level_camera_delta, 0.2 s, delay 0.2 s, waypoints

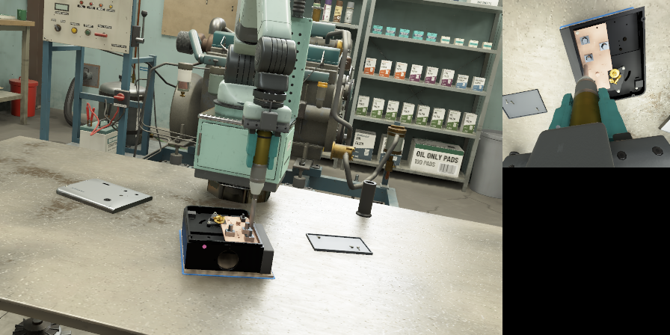R 57 280 1106, 0 100 0, -99 0 -11, 34. Camera 501, 4 26 97, 99 -14 0

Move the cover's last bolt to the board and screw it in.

R480480500501500500467
